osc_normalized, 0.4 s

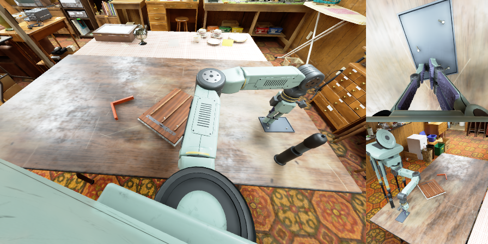R 742 -274 780, 0 0 -100, -100 -6 0, 10. Base. Head 19 53. Camera 226 24 1284, 57 19 -80, 32 -95 0

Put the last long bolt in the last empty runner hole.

[-0.002, 0.001, -0.002, 0.000, 0.000, 0.000, 0.93, 0.000, 0.000, 0.000, 0.000, 0.000]
